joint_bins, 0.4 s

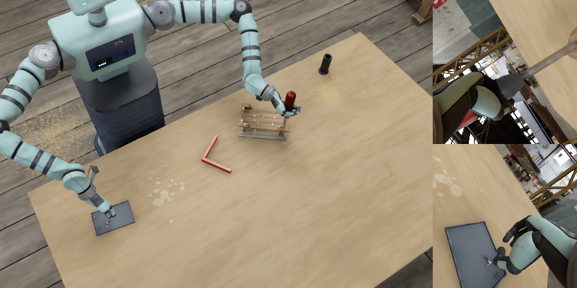R joints 79 72 -93 98 63 -33 59, 571 -277 71, 4 -1 -100, 95 32 4, 5, tips 15 27 91, 15 53 92, 6 36 62. L joints 66 83 -79 95 7 -58 54, 628 513 212, 47 84 -26, -88 47 -7, 0, tips 13 -34 102, 18 -39 103, 4 -33 100. Torso joints 220. Base. Camera 1260 -231 1492, -44 27 -86, 51 86 0

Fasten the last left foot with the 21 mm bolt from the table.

115 117 126 104 125 133 139 17 128 128 128 128 128 128 128 128 128 128 128 128 128 128 128 129 0 128 128 128 128 128 128 128 128 128 128 128 128 128
